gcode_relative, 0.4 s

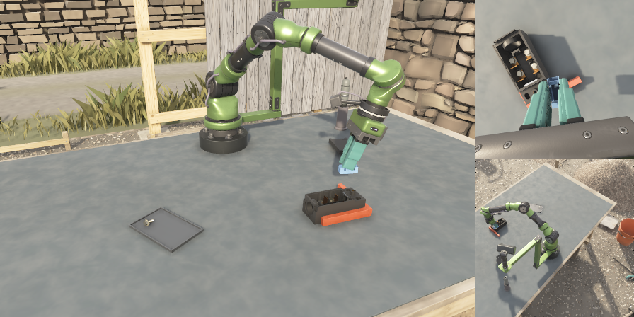R 469 158 108, -10 -29 -95, -93 36 -1, 16. Camera 1104 -386 493, -84 33 -43, 37 93 -1

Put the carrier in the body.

G91 G1 X33.4 Y-49.5 Z-15.2 A-1.1 B1.1 C13.8 S0.0
